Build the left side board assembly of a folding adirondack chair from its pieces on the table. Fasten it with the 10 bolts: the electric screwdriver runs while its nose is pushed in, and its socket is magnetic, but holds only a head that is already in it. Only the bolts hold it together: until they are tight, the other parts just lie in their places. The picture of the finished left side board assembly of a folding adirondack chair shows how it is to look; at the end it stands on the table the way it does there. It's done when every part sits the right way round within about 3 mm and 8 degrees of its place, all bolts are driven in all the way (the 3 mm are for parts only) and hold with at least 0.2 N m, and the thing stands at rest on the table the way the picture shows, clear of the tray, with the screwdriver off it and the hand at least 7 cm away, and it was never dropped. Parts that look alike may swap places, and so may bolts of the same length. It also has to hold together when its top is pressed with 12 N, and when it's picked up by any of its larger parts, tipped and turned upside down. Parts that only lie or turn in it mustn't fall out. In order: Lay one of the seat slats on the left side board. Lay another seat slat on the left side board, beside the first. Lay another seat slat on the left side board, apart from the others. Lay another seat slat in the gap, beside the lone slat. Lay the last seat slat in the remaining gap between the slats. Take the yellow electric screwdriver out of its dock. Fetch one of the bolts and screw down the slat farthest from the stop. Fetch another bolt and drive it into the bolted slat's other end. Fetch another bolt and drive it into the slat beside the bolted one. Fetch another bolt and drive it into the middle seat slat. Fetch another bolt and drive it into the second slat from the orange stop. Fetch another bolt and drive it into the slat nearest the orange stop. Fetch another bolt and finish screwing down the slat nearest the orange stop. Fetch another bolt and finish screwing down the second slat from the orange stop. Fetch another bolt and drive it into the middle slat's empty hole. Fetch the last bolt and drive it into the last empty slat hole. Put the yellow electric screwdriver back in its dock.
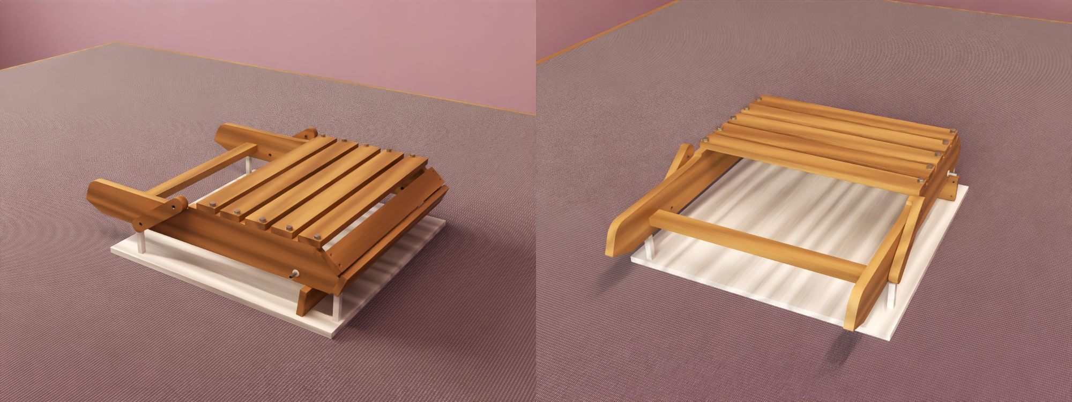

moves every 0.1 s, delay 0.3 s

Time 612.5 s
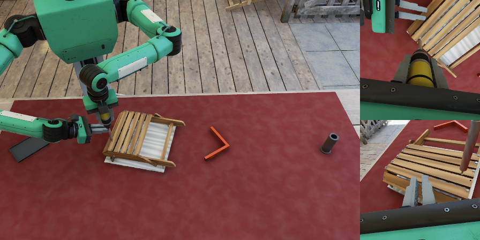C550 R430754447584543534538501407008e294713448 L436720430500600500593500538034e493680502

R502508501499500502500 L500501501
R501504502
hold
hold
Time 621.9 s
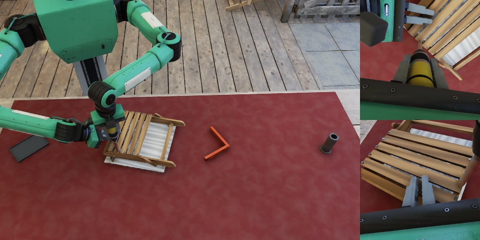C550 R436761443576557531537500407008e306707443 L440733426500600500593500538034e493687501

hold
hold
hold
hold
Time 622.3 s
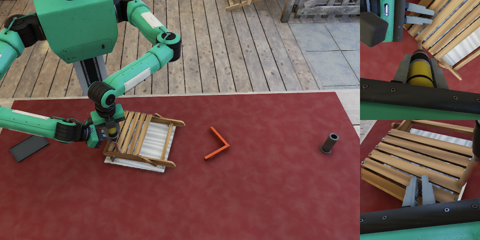C550 R436761443576557531537500407008e306707443 L440733426500600500592500538034e493687501

hold
hold
L501504501
L501502501
L501500501
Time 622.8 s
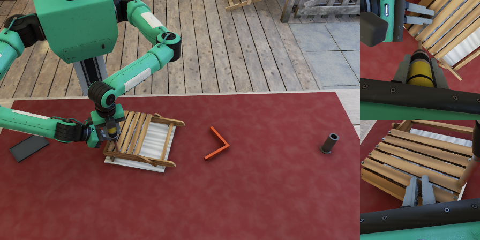C550 R436761443576557531537500407008e306707443 L440733426500600500593500538034e493687501

L501498501
L501496501
L501494501
L500490502
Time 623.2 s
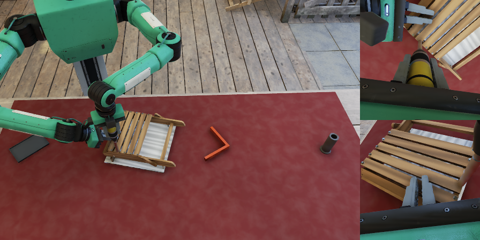C550 R436761443576557531537500407008e306707443 L440732426500600500593500538034e493686501

L500486502
L500487502
L500492501
L501496501
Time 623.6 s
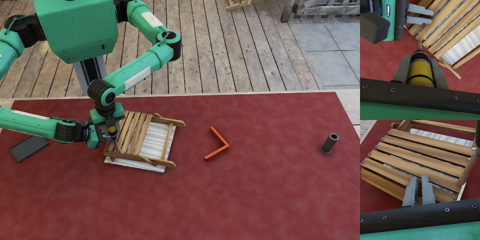C550 R436761443576557531537500407008e306707443 L440730426500600500593500538034e493685501

hold
hold
hold
hold
R500499502 L500493502
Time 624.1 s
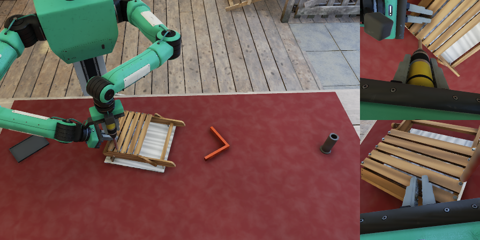C550 R436761443576557531537500407008e306707443 L440727426500600500593500538034e493684501

R500495502 L501486502
R495488501499500502500 L501480502
R487481500498500505524 L500477502
R476477499496500509500e489466501 L499477501
R466476497495500513519 L499481501e493494498
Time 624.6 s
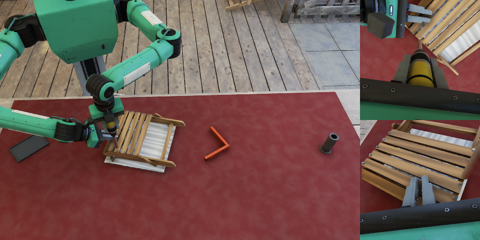C550 R436760443576558531537501407008e306706443 L440724426500600500593500538034e493682501

R459475496494500516500e483458506 L500489502
R453476496493500519500 L501496501
R451473494492500520500
R449476494492499520500
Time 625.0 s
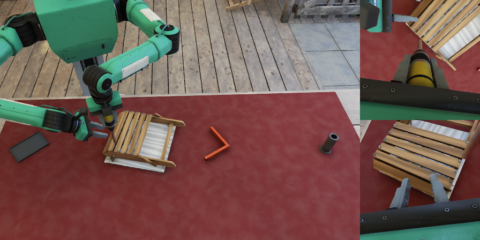C550 R424750442566571527537501407038e300693444 L439716426500600500593500538034e492677501

R450476494492499520500
R450476494492500520500e487472513
R450475495493500520500
R450474495493500520500
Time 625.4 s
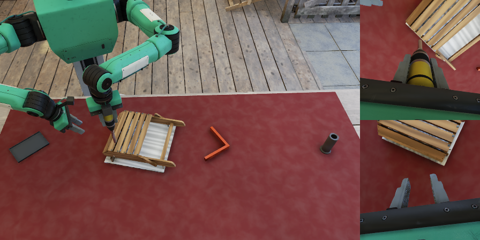C550 R402739439543589517537500407038e290676449 L440715425500600500593500538034e491677501

R455476496493500518500
R461480497494499516500e493484511
R471486499496499512500
R482490499498500508500
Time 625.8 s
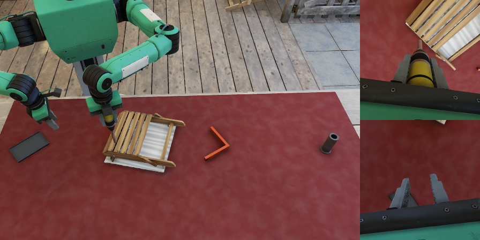C550 R380728436516599506536500407038e283666456 L440715425500600500593500538034e491677501

R491494500499500505500
hold
hold
hold
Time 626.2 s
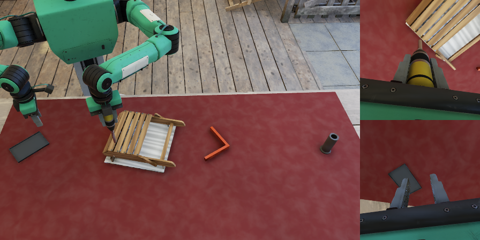C550 R369723435501600501537501407038e279661460 L440715425500600500593500538034e491678501

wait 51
B501502500
B503506500
B506513500
B510520500
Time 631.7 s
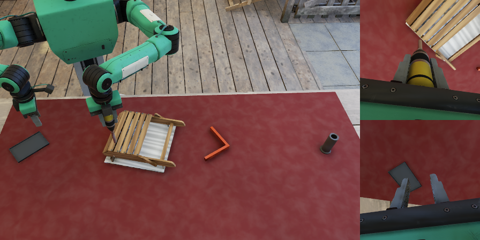C550 R369723435500600501537501407038e280661460 L440715425500600500593500538034e491678501

B513527500
B516534500
B519540500
B521545500
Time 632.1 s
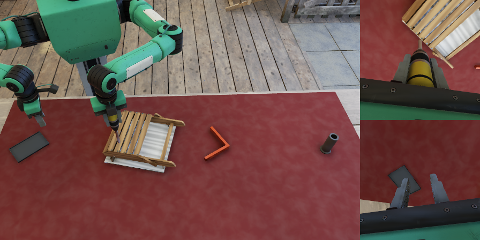C550 R374723435500600501537501407038e286661459 L445715425500600500593500538034e497678501

B523549500
B526553501
B528557501
B528560500
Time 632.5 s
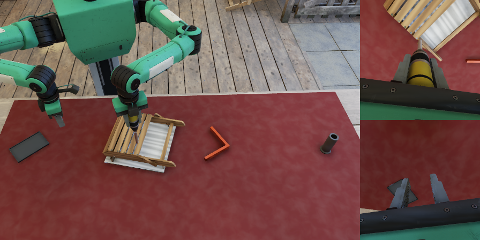C550 R394723434500600501537501407038e305661459 L465715425500600500593500538034e516678501

B529562500
R500498502 B530563500
B530563500
B530563501
